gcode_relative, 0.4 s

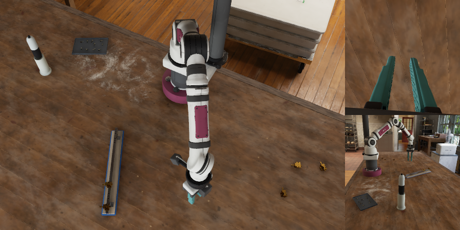R 406 256 823, 0 0 -100, -95 31 0, 25. Camera 763 382 1848, -48 -27 -84, -49 87 -1

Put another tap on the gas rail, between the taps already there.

G91 G1 X-29.2 Y42.1 Z-2.9 A-0.3 B-0.5 C24.3 S24.8
